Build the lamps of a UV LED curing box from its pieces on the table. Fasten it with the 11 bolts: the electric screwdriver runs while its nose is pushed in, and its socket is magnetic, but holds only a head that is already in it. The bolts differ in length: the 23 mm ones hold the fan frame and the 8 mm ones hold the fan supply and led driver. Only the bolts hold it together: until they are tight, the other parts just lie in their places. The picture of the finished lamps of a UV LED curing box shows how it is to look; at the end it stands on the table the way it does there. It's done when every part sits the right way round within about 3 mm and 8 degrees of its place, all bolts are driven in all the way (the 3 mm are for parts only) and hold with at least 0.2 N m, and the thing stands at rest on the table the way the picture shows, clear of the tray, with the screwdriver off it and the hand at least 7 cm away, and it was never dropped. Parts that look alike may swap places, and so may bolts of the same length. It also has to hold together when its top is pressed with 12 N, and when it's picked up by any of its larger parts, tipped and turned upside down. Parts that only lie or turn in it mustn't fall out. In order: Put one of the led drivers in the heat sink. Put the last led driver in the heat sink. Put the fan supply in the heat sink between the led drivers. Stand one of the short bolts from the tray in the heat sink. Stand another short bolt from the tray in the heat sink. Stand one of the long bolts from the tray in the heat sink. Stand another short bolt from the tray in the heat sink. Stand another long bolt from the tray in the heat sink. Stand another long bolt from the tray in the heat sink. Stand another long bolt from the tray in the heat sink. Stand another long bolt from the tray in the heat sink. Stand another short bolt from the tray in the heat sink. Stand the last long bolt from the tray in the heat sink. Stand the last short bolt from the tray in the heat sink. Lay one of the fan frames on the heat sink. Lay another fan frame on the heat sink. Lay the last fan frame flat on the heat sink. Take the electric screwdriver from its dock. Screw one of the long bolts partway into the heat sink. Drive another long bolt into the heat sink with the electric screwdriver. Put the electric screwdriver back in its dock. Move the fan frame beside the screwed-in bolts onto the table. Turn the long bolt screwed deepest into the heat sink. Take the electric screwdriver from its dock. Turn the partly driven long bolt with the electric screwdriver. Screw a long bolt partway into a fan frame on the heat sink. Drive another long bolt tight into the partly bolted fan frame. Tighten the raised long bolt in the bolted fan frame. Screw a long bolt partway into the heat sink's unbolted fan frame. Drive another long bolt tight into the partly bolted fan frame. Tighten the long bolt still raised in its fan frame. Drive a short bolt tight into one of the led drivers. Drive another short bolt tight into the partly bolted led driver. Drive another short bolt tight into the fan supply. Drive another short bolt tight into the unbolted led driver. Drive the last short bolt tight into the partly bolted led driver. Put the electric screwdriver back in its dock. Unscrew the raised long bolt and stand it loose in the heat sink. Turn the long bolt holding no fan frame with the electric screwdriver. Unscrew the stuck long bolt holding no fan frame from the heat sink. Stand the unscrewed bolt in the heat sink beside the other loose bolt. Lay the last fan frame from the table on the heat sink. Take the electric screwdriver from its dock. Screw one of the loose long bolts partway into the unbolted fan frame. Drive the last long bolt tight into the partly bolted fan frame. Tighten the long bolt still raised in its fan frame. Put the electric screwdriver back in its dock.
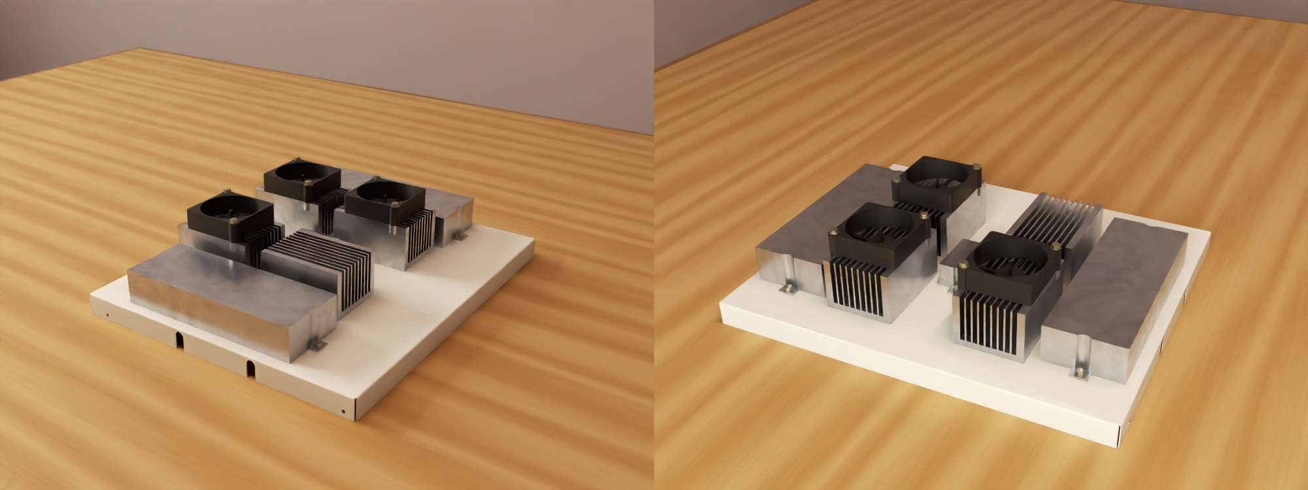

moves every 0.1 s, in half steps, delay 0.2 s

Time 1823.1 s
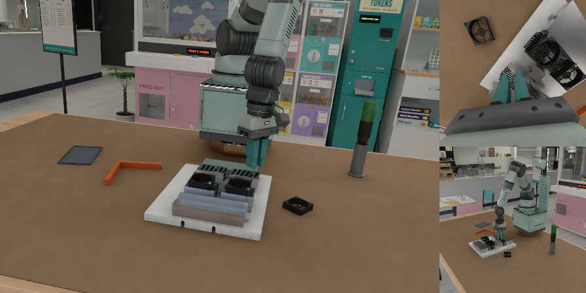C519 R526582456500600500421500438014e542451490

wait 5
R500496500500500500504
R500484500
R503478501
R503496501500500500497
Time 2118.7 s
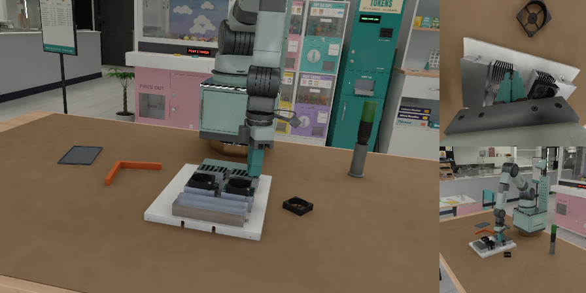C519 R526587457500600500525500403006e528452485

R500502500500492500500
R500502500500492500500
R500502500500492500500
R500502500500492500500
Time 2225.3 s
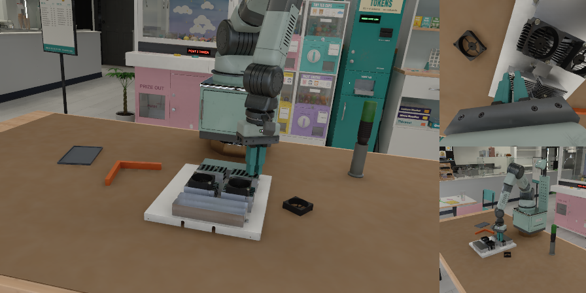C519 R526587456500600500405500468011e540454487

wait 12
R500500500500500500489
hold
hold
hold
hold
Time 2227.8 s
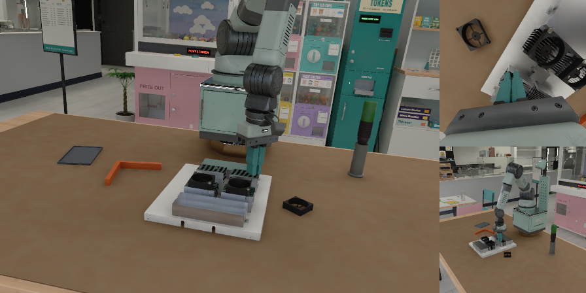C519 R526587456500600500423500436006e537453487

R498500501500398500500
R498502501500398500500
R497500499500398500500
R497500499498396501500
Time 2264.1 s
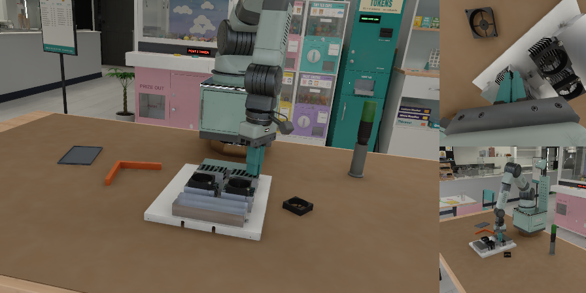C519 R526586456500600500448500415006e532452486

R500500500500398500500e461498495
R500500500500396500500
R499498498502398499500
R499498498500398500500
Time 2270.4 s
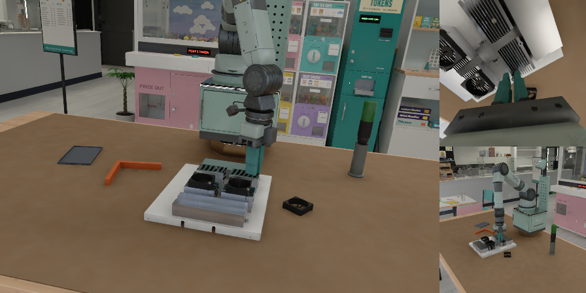C519 R526586457500600500571500571011e506453483

R500500500501602502500
R500500500500604500500
R500500500500602500500
R500500500500604500500
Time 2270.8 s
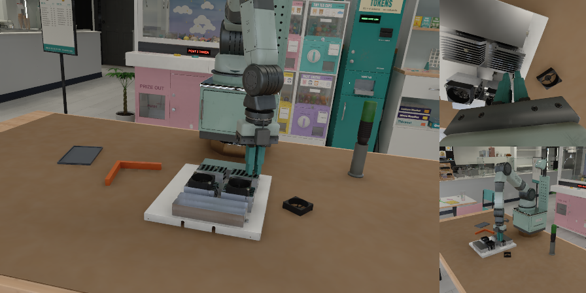C519 R526586457500600500600500505011e513452484

R499500498500602500500
R500500500500604500500
R500500500500602500500
R500500500500602500500
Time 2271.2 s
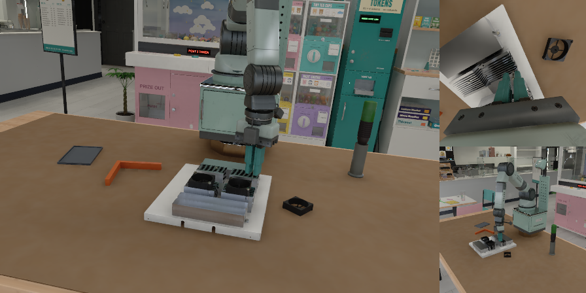C519 R526586457500600500577500436011e520451484

R500500500500602500500
R501500502500602500500
R501500502500602500500
R501500502500602500500e524502503
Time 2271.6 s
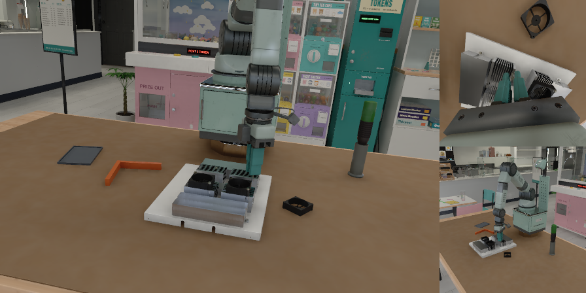C519 R526586457500600500514500401011e526451485

R500500500500600500500
R500500500500604500500
R500500500500594500500
R500500500500582500500
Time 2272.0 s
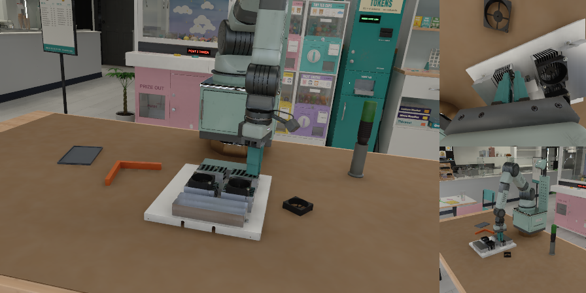C519 R526586457500600500444500417011e531452486

R500500500500570500500
R500500500500564500500
R500500500500548500500
R500500500500524500500
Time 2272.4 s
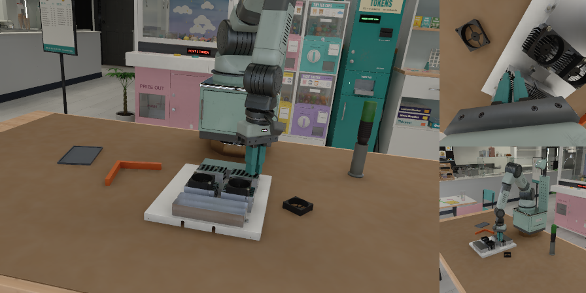C519 R526586457500600500409500458011e537452487

hold
hold
hold
hold
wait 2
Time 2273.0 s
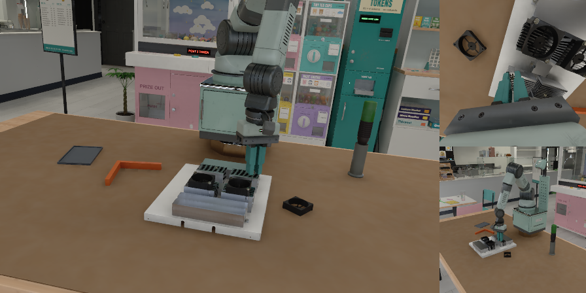C519 R526586457500600500405500468011e538453487

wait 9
R500500500500500500489
hold
hold
hold
R500500500500498500500
R500500500500488500500
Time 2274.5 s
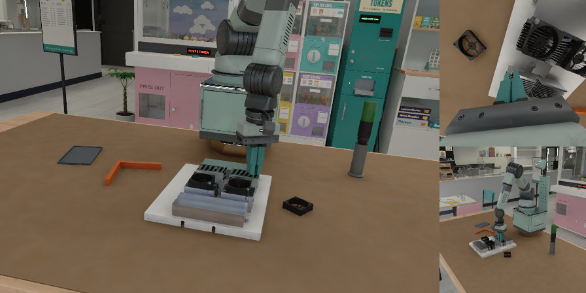C519 R526586457500600500405500468006e538453487

R500500500500474500500
R500500500500454500500
R500500500500440500500
R500500500500422500500
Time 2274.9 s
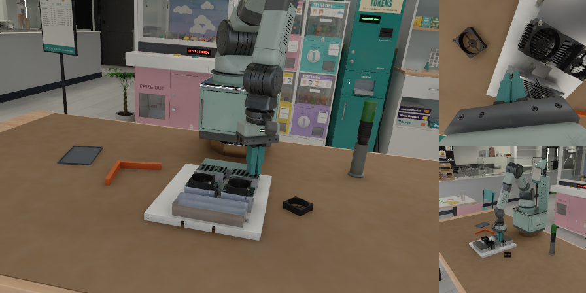C519 R526586457500600500410500456006e536452487

R500500500500406500500
R500500500500396500500
R500500500500396500500
R500500500500398500500
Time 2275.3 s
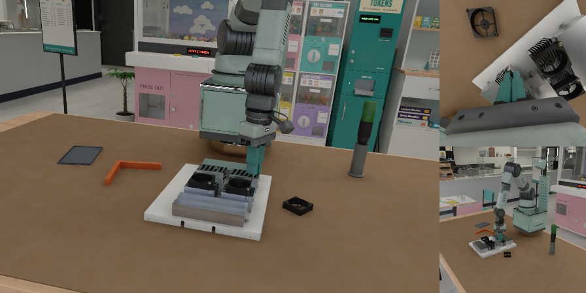C519 R526586457500600500450500413006e531451486

R502500499500398500500
R502500499500398500500e465500495
R500500500500396500500
R500500500500396500500
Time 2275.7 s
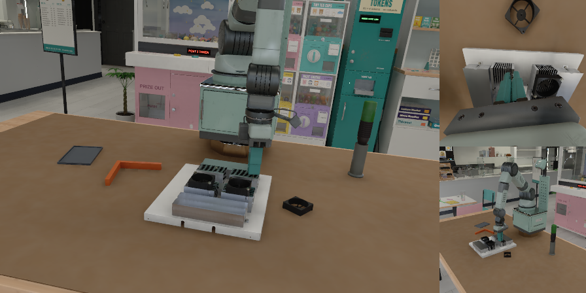C519 R526586457500600500521500402006e525451485

R500500500500398500500
R500500500500396500500
R500500500502398499500
R499500498500398500500
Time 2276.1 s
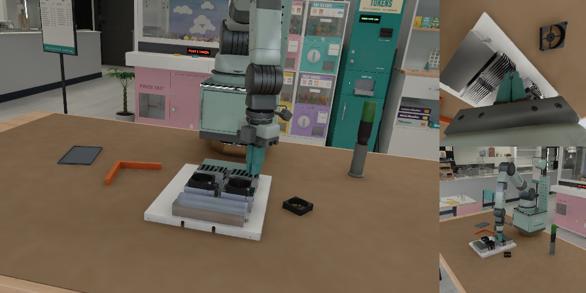C519 R526586457500600500582500442006e518451484

R499500498500398500500
R497500499500396500500
R497500499500398500500
R498500501498398501500
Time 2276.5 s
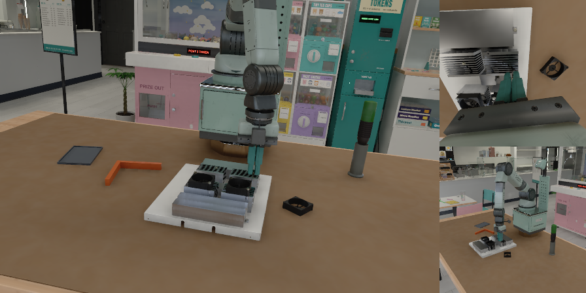C519 R526586456500600500599499513006e512452484

R498502501498398501500
R498502501501398502500
R498502501501400502500e453514496
R497500499500396500500
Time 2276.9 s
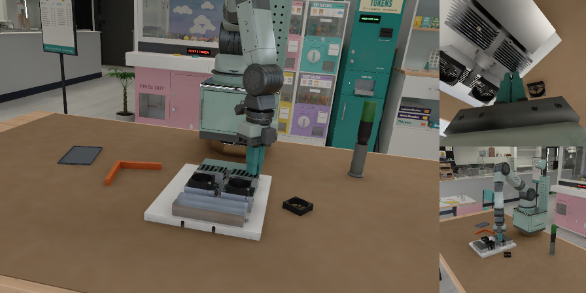C519 R526586456500600500565500576006e505453483

R496500501500398500500
R497500499501398502500
R497500499499398503500
R497500499498398501500
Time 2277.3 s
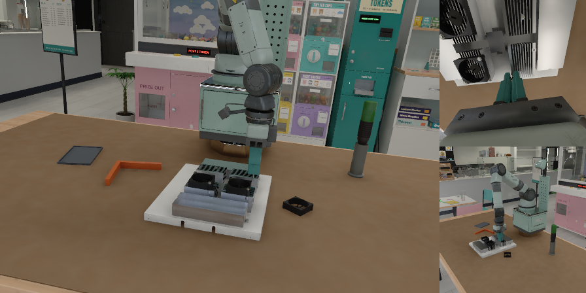C519 R526586456501600500496500600006e495457482

R496500501500398500500
R496500501501398502500
R497500499499398503500
R497500499498396501500
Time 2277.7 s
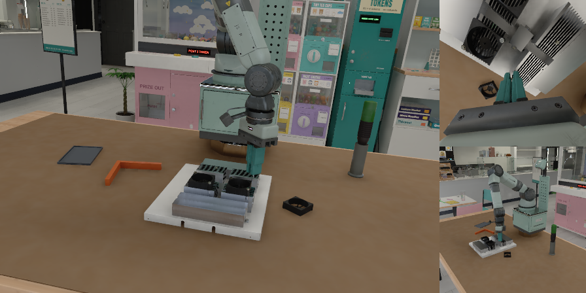C519 R526586457500600500430500572006e488460482

R497500499500398500500
R497500499500412500500
R497500499500424500500e476516500
R497500499500434500500
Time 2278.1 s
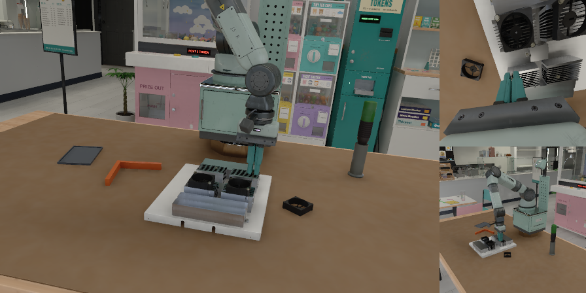C519 R526586457500600500400500506006e482463482

R497500499500440500500
R497500499499460503500
hold
hold
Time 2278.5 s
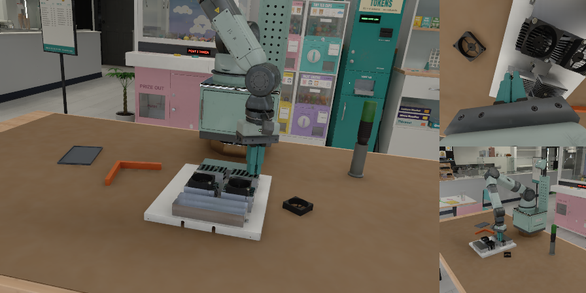C519 R526586457500600500408500461006e479466482

R497500499500502500500
hold
hold
hold
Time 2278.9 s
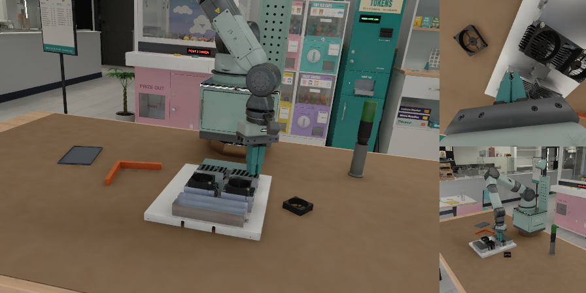C519 R526586456500600500409500458006e479466482

hold
hold
R497500499500504500514
R497500499500504500505
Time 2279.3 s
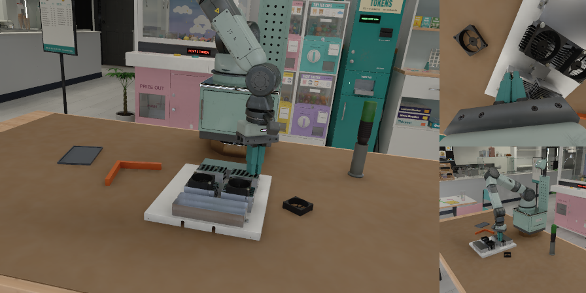C519 R526586456500600500409500458006e479466482

hold
hold
hold
R501500502500514500500
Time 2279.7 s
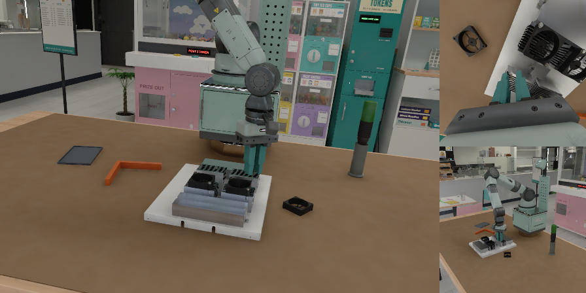C519 R525586456500600500409500459011e479465482

R501500502500530500500
R501500502500548500500
R501500502500562500500e512494499
R500500500500580500500
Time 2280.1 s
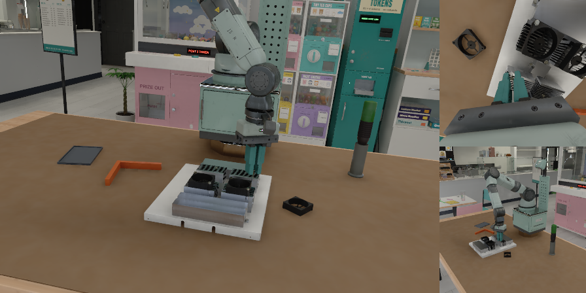C519 R526586456500600500404500473011e481464482

R500500500500594500500
R500500500500602500500
R500502500500604500500
R498500501500602500500
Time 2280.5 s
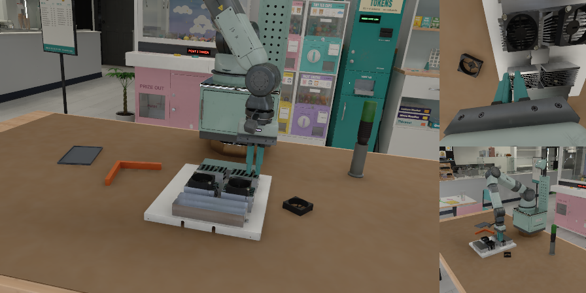C519 R526586457499600500405500531011e486461482

R498500501502604499500
R500500500502602499500
R502500499500602500500
R500500500500602500500
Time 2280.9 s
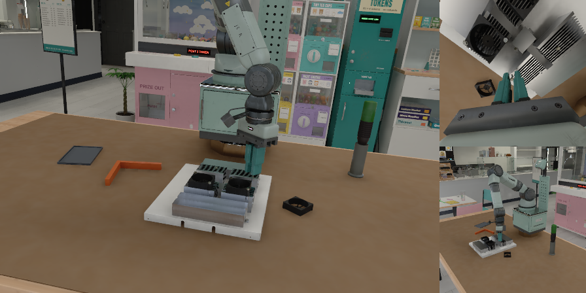C519 R525586457500600500452500587011e492458482

R500500500500602500500
R500500500501602502500e533490502
R500500500501602502500
R498500501500602500500
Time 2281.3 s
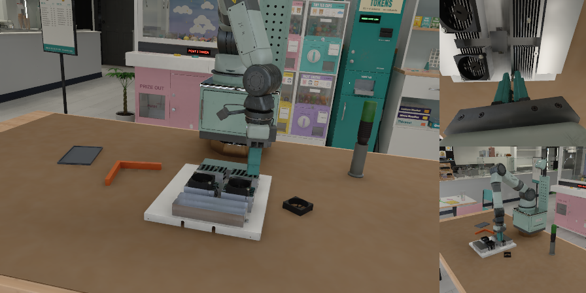C519 R526586457500600500522500597011e501454483

R500500500500602500500
R500500500500604500500
R500500500500604500500
R500500500500604500500
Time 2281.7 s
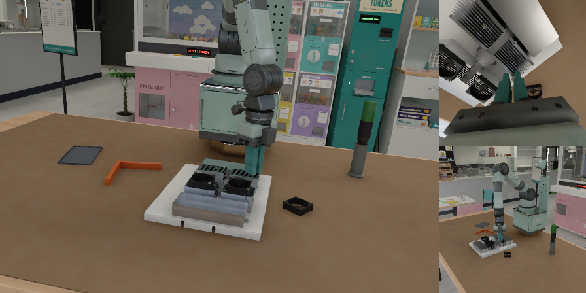C519 R526586457500600500582500558011e508453483

R502500499500604500500
R502500499500604500500
R500498500500604500500
R500498500500602500500
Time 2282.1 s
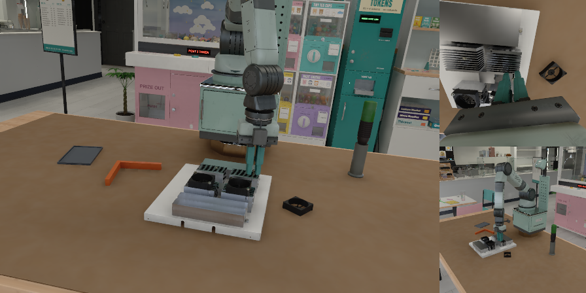C519 R526586457500600500599500486011e515451484

R500498500500604500500
R500500500500602500500
R498500501500600500500
R498502501500602500500
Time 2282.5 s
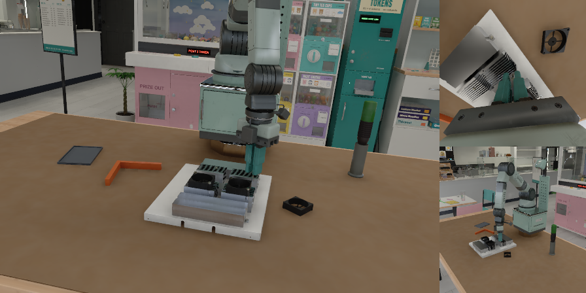C519 R526586456500600500564500423011e521451485

R500500500500602500500
R500500500500602500500
R500500500500602500500
R500500500500602500500e526502502
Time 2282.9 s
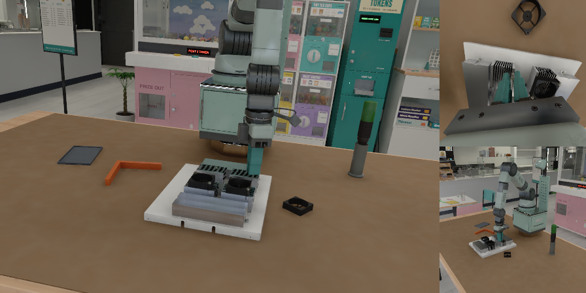C519 R526586457500600500495500400011e527451486

R500500500500598500500
R500500500500586500500
R500502500500578500500
R500502500500566500500
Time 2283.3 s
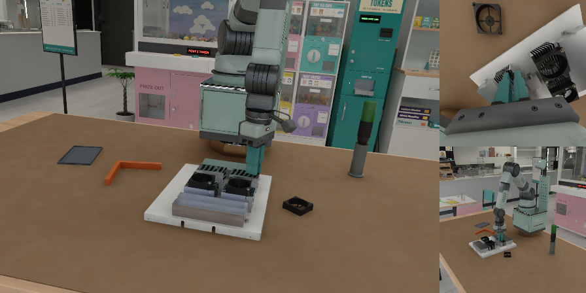C519 R526586457500600500431500428011e533452486

R502500499500558500500
R503500501500536500500
R501500502
hold
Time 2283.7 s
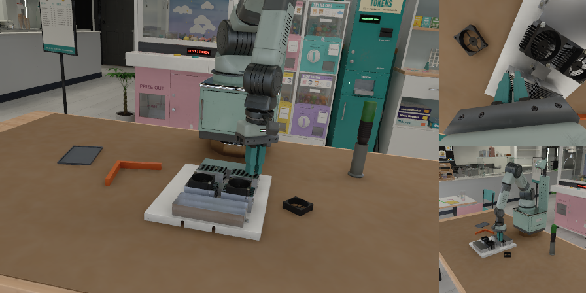C519 R526586456501600500406500466011e537453487

hold
hold
hold
hold
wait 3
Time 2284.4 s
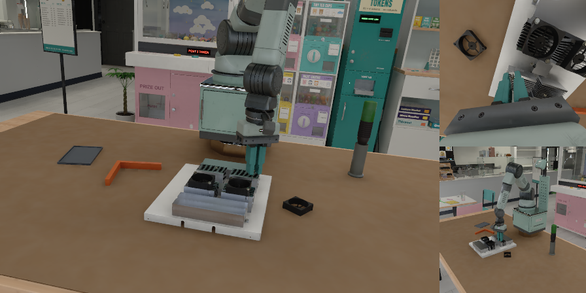C519 R526586457500600500405500468011e537452487

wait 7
R499500498
R499500498500500500489
R499498498
hold
hold
hold
R499498498500492500500
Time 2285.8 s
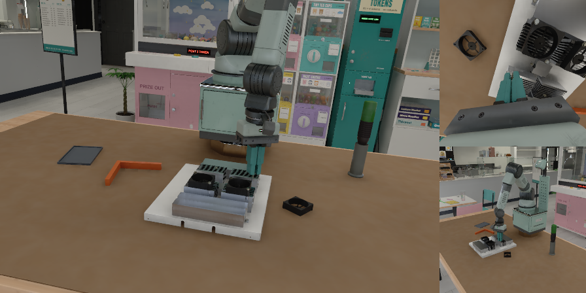C519 R526586456501600500405500468006e537453487

R499498498500478500500
R499498498498460501500
R500498500498444501500
R500498500500428500500
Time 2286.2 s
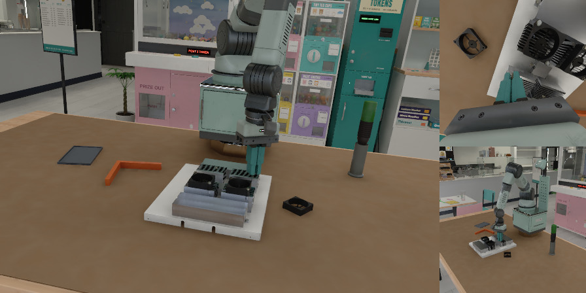C519 R526586456501600500409501458006e536452487

R500498500500410500500
R500498500500400500500
R500498500500398500500
R500498500500398500500
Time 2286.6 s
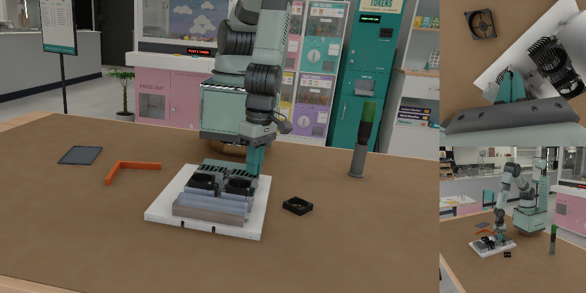C519 R526586456500600500446500416006e530451486

R498498501500398500500e464496498
R497498499500398500500
R499498498501400502500
R499498498501396502500
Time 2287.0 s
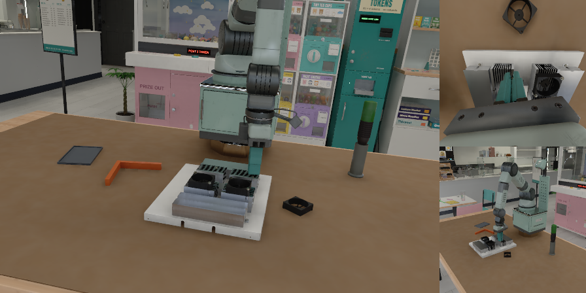C519 R526586457501600500516499401006e524451485

R499498498500396500500
R497498499500398500500
R497498499498396501500
R499498498498398501500
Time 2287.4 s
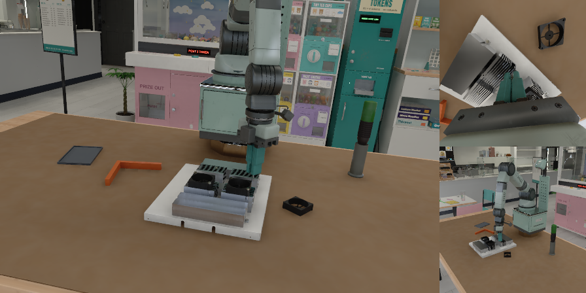C519 R526586457501600501579500438006e518451484

R499498498500400500500
R499498498500400500500e460504498
R497498499500396500500
R497498499500396500500
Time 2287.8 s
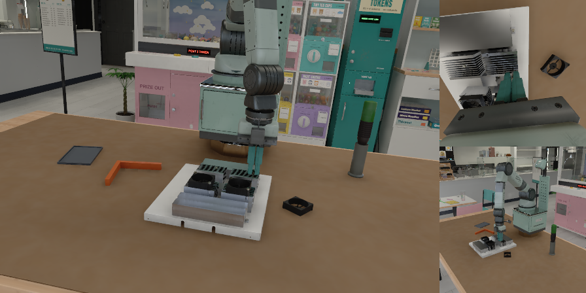C519 R526586457500600501600500507006e512452484

R497498499500400500500
R497500499500398500500
R497498499500396500500
R497498499498396501500
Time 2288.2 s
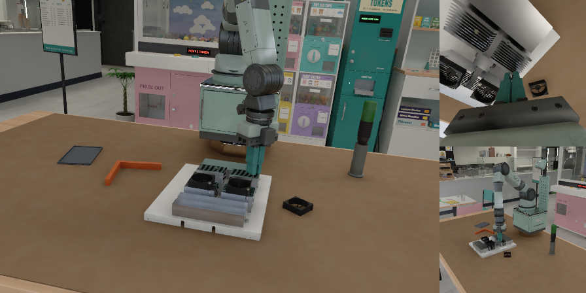C519 R526586456500600501569499572006e504454483

R497498499498396501500
R498498501500396500500
R497498499501398502500
R497498499499398503500
